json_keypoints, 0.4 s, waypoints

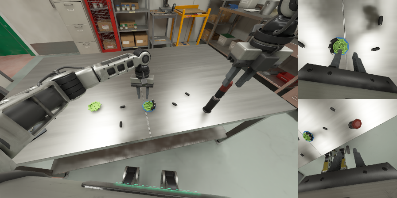R 405 -260 269, 0 0 -100, 0 -100 0, 34. L 478 71 83, -21 -1 -98, 0 100 -1, 34. Base. Head 5 50. Camera 117 7 496, 64 6 -77, 9 -100 0
{"right": {"points": [404.8, -259.5, 389.4, 404.9, -232.4, 269.4, 404.8, -286.9, 269.5]}, "left": {"points": [502.9, 72.2, 200.2, 478.0, 97.5, 82.5, 478.0, 44.0, 83.2]}, "base": [0.0, 0.0, 0.000], "head": [0.088, 0.874]}

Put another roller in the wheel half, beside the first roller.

{"right": {"points": [404.9, -259.3, 389.5, 404.9, -232.2, 269.4, 404.9, -286.7, 269.5]}, "left": {"points": [500.0, 136.9, 189.3, 448.4, 133.3, 77.8, 477.9, 88.7, 78.4]}}
